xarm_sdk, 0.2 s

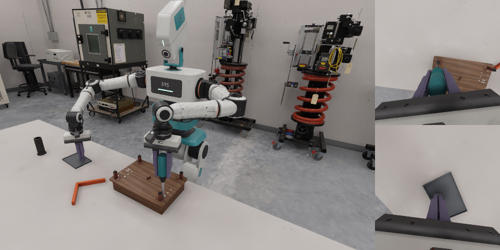R 465 -370 16, -3 -4 -100, 76 -65 0, 2. L 532 247 189, 0 0 -100, 26 -97 0, 37. Base. Camera 1070 628 687, -81 -42 -40, -48 88 4
right.set_servo_cartesian([465.3, -370.4, 15.6, 180.0, 2.8, 49.2])
right.set_gripper_position(14)
left.set_servo_cartesian([531.7, 247.3, 189.2, 179.7, -0.1, 14.9])
left.set_gripper_position(245)
base.move(0.0, 0.0, 0.0)

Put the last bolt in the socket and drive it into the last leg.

right.set_servo_cartesian([465.7, -371.2, 14.6, 179.9, 2.8, 49.2])
right.set_gripper_position(21)
left.set_servo_cartesian([532.5, 247.8, 185.7, 179.8, -0.4, 14.9])
left.set_gripper_position(0)
